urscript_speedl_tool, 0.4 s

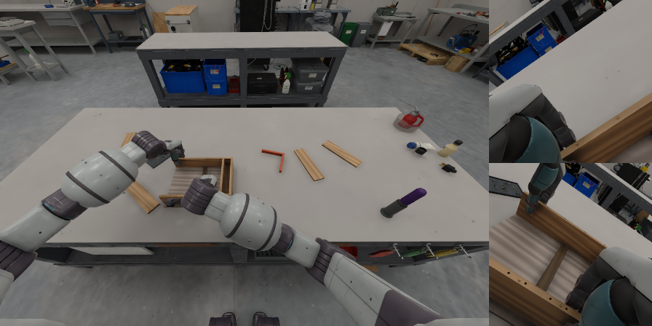R -151 642 343, 0 100 0, -1 0 100, 9, tips 21 43 153, 29 72 155, 5 73 155. L -335 643 556, 0 100 1, 0 1 -100, 9, tips 21 -42 153, 29 -71 155, 6 -71 155. Base. Head 0 50. Camera 703, 0 77 64, 100 0 0

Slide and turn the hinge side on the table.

speedl(in_tool([0.000, 0.000, 0.000, 0.00, 0.00, 0.00]), a=5) # right
rq_move(197) # right
set_thumb([0.002, -0.019, 0.000]) # right
set_index([0.000, 0.031, -0.003]) # right
set_middle([0.001, 0.023, -0.002]) # right
speedl(in_tool([0.000, 0.000, 0.000, 0.00, 0.00, 0.00]), a=5) # left
rq_move(200) # left
set_thumb([0.000, 0.018, 0.000]) # left
set_index([0.000, -0.022, 0.000]) # left
set_middle([0.000, -0.024, 0.001]) # left
set_base([0.000, 0.000, 0.000])
set_head([0.00, 0.00])
